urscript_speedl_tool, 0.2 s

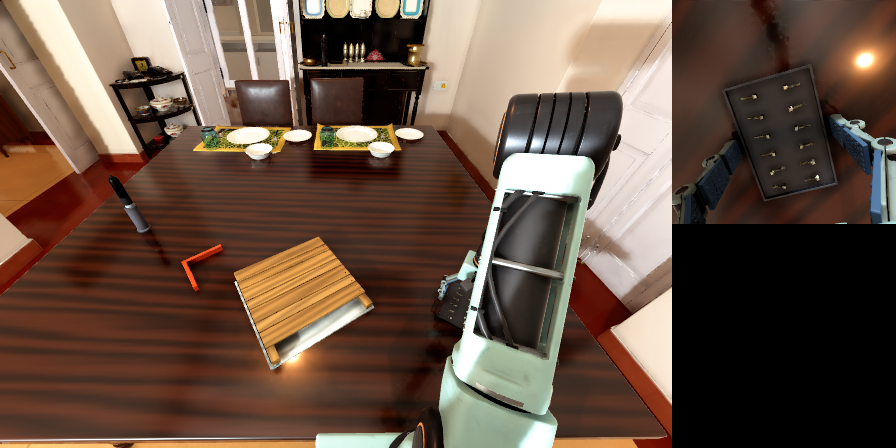R 369 677 420, 0 100 0, -82 0 58, 110. Base. Camera 689, 0 66 75, 100 0 0

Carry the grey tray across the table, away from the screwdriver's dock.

speedl(in_tool([0.001, 0.000, -0.040, 0.00, 0.00, 0.00]), a=5)
rq_move(52)
set_base([0.000, 0.000, 0.00])
